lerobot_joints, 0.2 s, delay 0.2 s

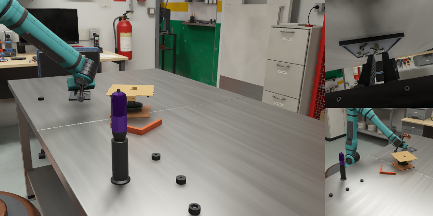R joints -15 -1 130 72 55 -117, 554 306 35, 8 82 -57, -100 10 0, 14. Base. Camera 155 -1115 398, 49 82 -29, 86 -51 2
{"j1.pos": -14.5, "j2.pos": -0.9, "j3.pos": 130.1, "j4.pos": 71.6, "j5.pos": 54.8, "j6.pos": -117.5, "grip.pos": 13, "forward.pos": 0.0, "left.pos": 0.0, "turn_left.pos": 0.0}

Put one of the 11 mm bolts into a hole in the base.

{"j1.pos": -14.4, "j2.pos": -0.4, "j3.pos": 130.5, "j4.pos": 72.3, "j5.pos": 55.0, "j6.pos": -118.7, "grip.pos": 13, "forward.pos": 0.0, "left.pos": 0.0, "turn_left.pos": 0.0}
